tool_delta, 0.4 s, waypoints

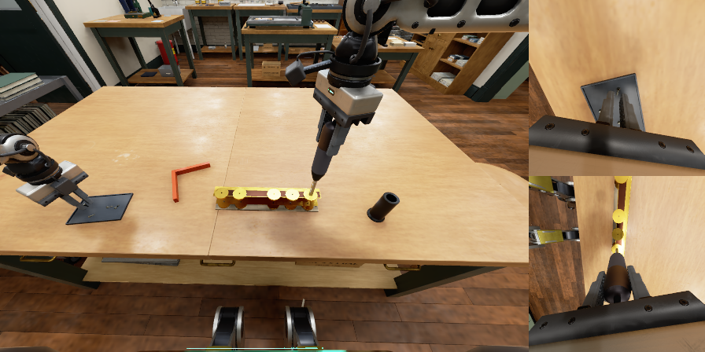R 130 225 295, 0 100 1, -26 -1 97, 37. L -540 447 293, 0 100 0, 36 0 93, 11. Base. Head 0 48. Camera 470, 0 74 67, 100 0 0

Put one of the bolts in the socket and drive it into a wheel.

R500500503500501500490 L500500509500500501503 B500500500 E501500
